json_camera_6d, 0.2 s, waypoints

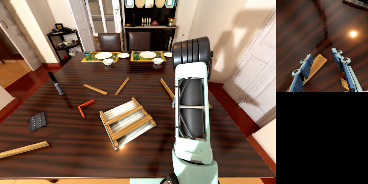R 299 103 786, 1 80 60, -91 -24 34, 60. Base. Camera 690, 0 -75 -66
{"arm": {"position": [0.299, 0.103, 0.786], "rotation": [-0.412, 0.546, -0.730, -0.911, -0.237, 0.337], "gripper": 0.060}, "base": [0.000, 0.000, 0.000]}

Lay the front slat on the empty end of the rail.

{"arm": {"position": [0.328, 0.096, 0.795], "rotation": [-0.648, 0.459, -0.608, -0.762, -0.374, 0.529], "gripper": 0.060}, "base": [0.000, 0.000, 0.000]}
